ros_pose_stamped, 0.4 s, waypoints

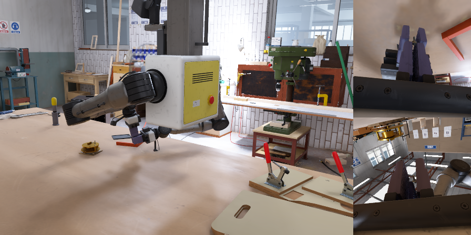R 391 -107 69, 50 84 -21, -86 51 0, 14. L 391 -107 106, -10 -19 -98, 86 -51 1, 5. Base. Camera -724 1059 557, 57 -79 -22, -81 -59 1
right_pose: {position: {x: 0.3912, y: -0.1074, z: 0.0694}, orientation: {x: -0.386, y: 0.677, z: 0.308, w: 0.546}}
right_gripper: {position: 0.0145}
left_pose: {position: {x: 0.3910, y: -0.1072, z: 0.1056}, orientation: {x: 0.865, y: 0.490, z: -0.090, w: 0.057}}
left_gripper: {position: 0.0048}
base: {forward: 0.0000, left: 0.0000, turn_left: 0.000}

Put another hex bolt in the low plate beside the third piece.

right_pose: {position: {x: 0.3744, y: -0.1519, z: 0.0763}, orientation: {x: -0.420, y: 0.677, z: 0.282, w: 0.535}}
left_pose: {position: {x: 0.3913, y: -0.1071, z: 0.1075}, orientation: {x: 0.865, y: 0.490, z: -0.090, w: 0.057}}
left_gripper: {position: 0.0058}
